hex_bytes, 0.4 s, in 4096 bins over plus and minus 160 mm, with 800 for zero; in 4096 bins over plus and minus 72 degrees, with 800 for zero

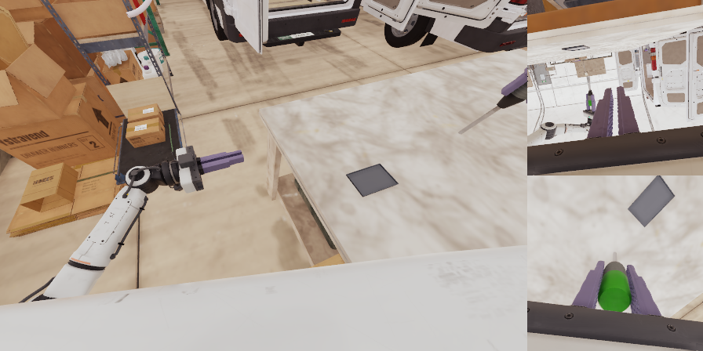R 576 218 373, -3 99 12, -81 -10 58, 37. L -74 401 343, 93 6 36, -36 0 93, 8. Base. Camera 525, 0 82 57, 100 0 0

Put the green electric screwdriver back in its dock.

8007FF7FE800800800C987FC800800800800800EDF2C18017FD
